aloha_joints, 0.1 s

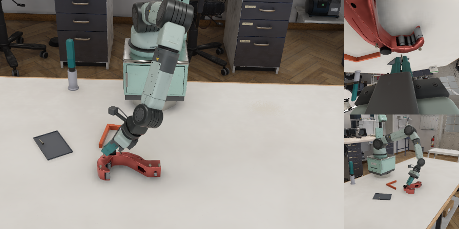R joints -16 62 -22 96 -27 42 -47, 461 -164 83, -19 -61 -77, 95 -30 0, 8. Camera 1730 -39 1091, -83 6 -56, 4 100 5
[-0.275, 1.085, -0.380, 1.670, -0.471, 0.734, -0.825, 0.09]

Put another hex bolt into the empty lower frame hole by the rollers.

[-0.276, 1.086, -0.380, 1.673, -0.471, 0.730, -0.822, 0.06]
